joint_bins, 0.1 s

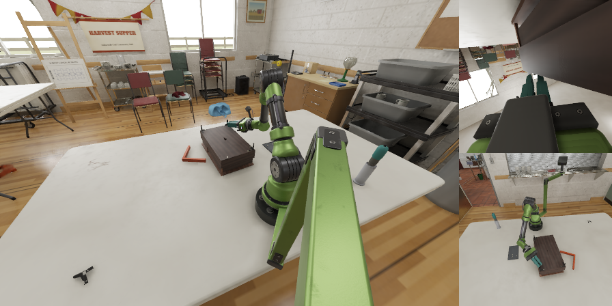R joints 53 41 -14 112 94 82 6, 375 -383 121, 96 -14 -24, 14 99 0, 10. Camera 16 421 561, 33 -73 -60, -91 -41 0

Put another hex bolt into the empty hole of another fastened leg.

127 122 126 130 125 125 132 27
